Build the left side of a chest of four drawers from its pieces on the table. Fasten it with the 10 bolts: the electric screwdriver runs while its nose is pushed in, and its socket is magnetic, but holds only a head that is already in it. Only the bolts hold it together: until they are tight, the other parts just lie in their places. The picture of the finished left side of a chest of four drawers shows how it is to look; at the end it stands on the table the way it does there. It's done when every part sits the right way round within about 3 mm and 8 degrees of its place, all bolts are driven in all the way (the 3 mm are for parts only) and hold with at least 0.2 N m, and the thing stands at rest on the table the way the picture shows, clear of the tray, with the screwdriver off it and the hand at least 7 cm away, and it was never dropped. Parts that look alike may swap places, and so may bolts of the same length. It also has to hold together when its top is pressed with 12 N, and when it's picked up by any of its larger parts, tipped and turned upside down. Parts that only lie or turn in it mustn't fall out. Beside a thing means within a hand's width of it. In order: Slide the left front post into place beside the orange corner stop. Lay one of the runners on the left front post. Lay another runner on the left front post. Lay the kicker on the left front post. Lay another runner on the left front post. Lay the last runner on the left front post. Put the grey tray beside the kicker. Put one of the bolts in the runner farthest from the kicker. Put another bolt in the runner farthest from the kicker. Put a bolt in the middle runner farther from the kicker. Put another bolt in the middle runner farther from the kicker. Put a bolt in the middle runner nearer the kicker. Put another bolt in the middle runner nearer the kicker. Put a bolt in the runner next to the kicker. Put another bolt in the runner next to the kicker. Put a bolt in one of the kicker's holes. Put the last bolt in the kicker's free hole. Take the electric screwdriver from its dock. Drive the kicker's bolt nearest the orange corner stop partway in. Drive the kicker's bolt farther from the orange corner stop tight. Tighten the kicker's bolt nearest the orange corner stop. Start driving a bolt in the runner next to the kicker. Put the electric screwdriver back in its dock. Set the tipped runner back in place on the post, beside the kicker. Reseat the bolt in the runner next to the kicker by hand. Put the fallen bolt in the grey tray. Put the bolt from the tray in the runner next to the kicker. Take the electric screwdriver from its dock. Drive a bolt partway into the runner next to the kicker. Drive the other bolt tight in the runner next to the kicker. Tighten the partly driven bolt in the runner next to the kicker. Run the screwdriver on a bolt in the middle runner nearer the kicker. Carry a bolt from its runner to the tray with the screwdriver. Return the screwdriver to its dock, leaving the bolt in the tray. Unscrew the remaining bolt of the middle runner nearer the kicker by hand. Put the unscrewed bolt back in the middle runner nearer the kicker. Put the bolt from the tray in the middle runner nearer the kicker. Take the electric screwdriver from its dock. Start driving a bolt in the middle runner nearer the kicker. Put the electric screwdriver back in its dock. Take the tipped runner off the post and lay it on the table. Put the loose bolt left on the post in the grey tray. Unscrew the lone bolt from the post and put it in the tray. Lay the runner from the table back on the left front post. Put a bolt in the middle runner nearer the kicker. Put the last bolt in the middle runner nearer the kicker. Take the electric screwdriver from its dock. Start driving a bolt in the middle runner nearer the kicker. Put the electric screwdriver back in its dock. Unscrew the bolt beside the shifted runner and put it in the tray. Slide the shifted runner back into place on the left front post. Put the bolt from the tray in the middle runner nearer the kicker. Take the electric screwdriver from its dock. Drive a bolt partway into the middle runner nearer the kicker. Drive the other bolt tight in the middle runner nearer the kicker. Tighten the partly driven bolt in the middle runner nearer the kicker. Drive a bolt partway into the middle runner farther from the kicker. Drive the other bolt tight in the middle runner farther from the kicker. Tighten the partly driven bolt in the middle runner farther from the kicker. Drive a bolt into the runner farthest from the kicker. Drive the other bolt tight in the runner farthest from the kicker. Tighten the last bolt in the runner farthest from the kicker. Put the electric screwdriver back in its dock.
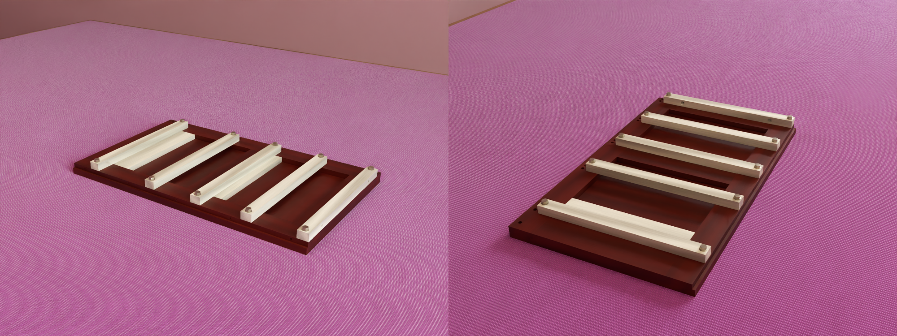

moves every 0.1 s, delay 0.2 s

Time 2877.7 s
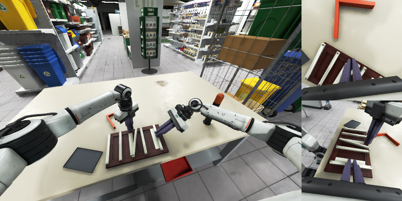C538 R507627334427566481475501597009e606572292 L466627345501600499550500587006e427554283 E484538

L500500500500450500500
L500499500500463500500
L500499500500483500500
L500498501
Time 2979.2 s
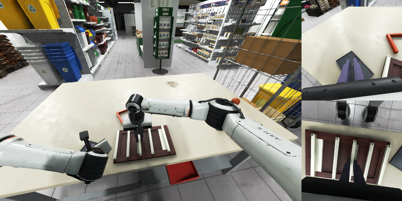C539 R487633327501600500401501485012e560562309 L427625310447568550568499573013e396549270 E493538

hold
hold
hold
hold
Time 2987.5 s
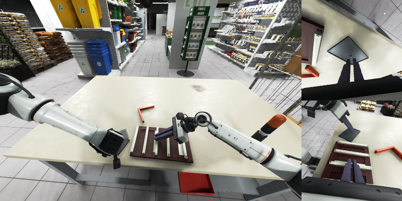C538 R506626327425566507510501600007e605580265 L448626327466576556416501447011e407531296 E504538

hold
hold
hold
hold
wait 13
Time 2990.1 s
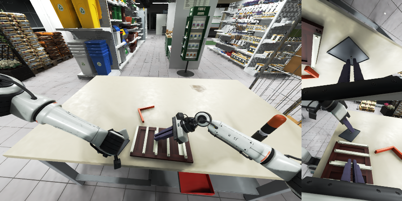C538 R506626327425566507510501600007e605580265 L448628327466576556416501447011e408533296 E504538

L500504500
L500503501
L500503501
hold
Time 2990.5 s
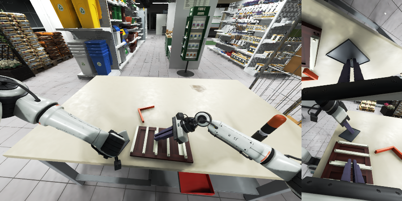C538 R506626327425566507510501600007e605580265 L448630327466576556416501447011e408534297 E504538

L500503500499500500489
hold
hold
hold
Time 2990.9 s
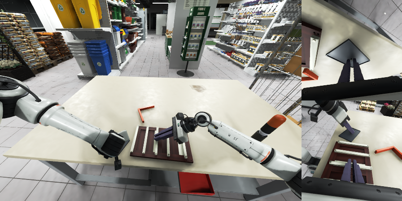C538 R506626327425566507510501600007e605580265 L448630327466576556416501446011e409534297 E504538

hold
hold
hold
hold
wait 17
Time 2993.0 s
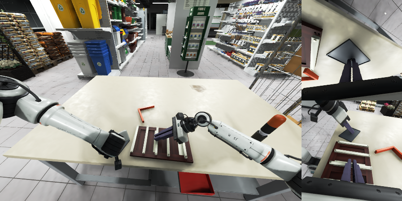C538 R506626327425566507510501600007e605580265 L448630327466576556415501447006e409534297 E504538

L499496500
L500487500499499499500
L505482502499498497500
L511483504498497494500
L518490506497495490500
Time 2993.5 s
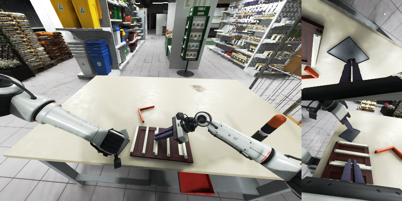C538 R506626327425566507510501600007e605580265 L448626327467577555416502446006e408532296 E504538

L524497507496493486500
L528499508495492485500
L529499509495492484500
L529499509495491484500
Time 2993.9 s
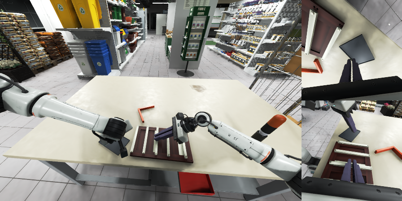C538 R506626327425566507510501600007e605580265 L457622330475584548422512438006e406530295 E504538

L528500509494491485500
L529500508493491486500
L528499507493491486500
L528498508493490486500
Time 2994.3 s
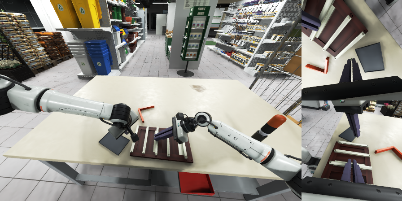C538 R506626327425566507510501600007e605580265 L469622334489592538436522427006e406532296 E504538

L528499508492490486500
L529499508491490487500
L529499507491491487500
L528498508491490488500e511506504
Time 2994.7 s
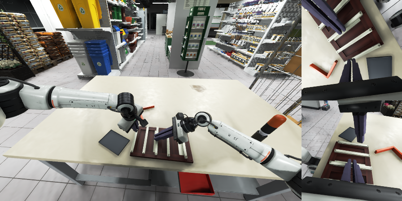C538 R506626327425566507510501600007e605580265 L481620338504597526453524415006e408535297 E504538

Re500501500 L528498508490490488500
L529498508490490489500e514510505
Re501503501 L528499507489490489500
L528495509489490489500
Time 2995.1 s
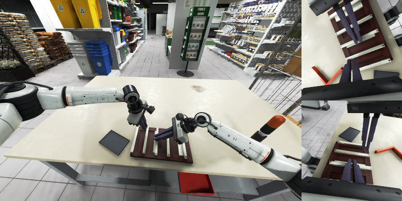C538 R506627327425566507510501600007e604581265 L494620342519597512471518406006e414540299 E504538

L527497508489490490500
L524501507490492492500
L519502506492493493500
L511507504496496496500
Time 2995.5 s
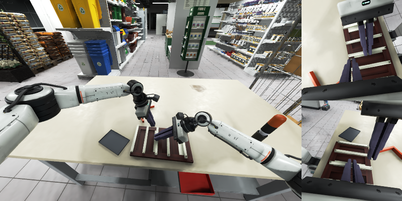C538 R506626327425566507510501600007e605580265 L506617346532595500487504401006e422543301 E504538

L505511502499498498500
L501509500
L499505500
L499503501
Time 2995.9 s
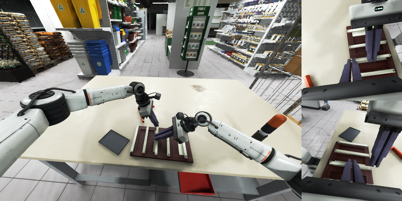C538 R506626327425566507510501600007e605580265 L510620347537593496492499400006e426547302 E504538

L500503501
hold
L500501500
hold
